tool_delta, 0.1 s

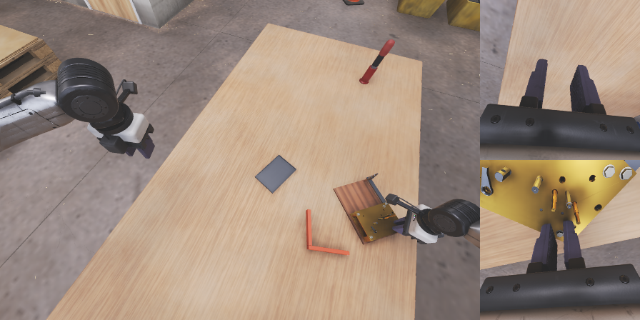R 530 647 93, 0 100 1, 54 0 84, 12. L -240 385 236, -1 100 0, 99 1 -16, 32. Base. Head 2 62. Camera 704, 0 88 47, 100 0 0

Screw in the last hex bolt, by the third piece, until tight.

R500500498500500500520 L500500500 B500500500 E499500
